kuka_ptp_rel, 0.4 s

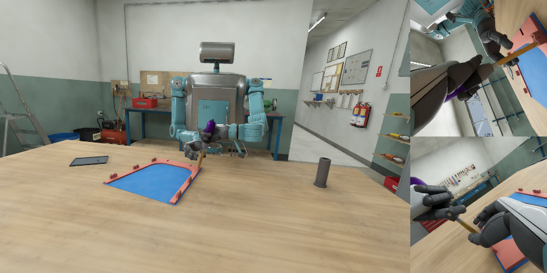R joints 15 2 -42 96 -65 -43 147, 556 1 81, 75 62 -23, 65 -75 10, 24, tips 15 28 124, 21 66 125, 4 67 125. L joints 58 5 -19 52 103 -84 -156, 608 -10 170, 50 -83 -23, 82 54 -19, 0, tips 65 -96 79, 21 -32 78, 6 -28 65. Torso joints 249. Base. Camera 1304 138 353, -96 -15 -24, -17 99 4

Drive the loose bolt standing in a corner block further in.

R: PTP_REL {A1 1.17, A2 -1.09, A3 0.11, A4 -2.29, A5 -0.64, A6 0.42, A7 0.84}
R: GRIP(26.1)
